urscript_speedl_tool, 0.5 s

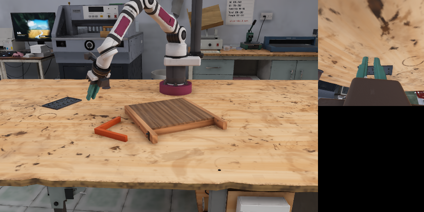R -283 318 1043, -41 82 40, -69 1 -73, 12. Camera 384, 0 33 94, 100 1 0

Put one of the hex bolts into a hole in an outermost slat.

speedl(in_tool([-0.144, 0.068, 0.124, -0.29, -0.59, -0.28]), a=5)
rq_move(217)
